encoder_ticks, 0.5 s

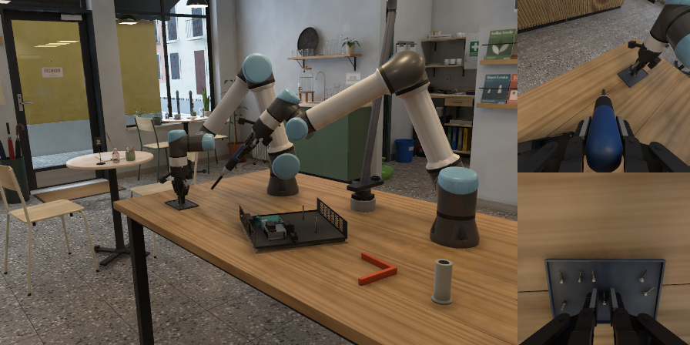R joints -36 15 126 141 90 -33, 508 -585 30, 0 0 -100, -5 -100 0, 14. L joints 53 23 95 160 92 15, 413 -253 259, 44 -51 -74, -64 -75 14, 32. Camera 1423 1109 567, -61 -76 -22, -78 63 -3
1633,2217,3481,3650,3073,1667,14,2650,2314,3125,3872,3100,2216,32

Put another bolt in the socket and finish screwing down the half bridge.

1633,2204,3474,3631,3073,1667,14,2651,2313,3126,3875,3100,2216,0
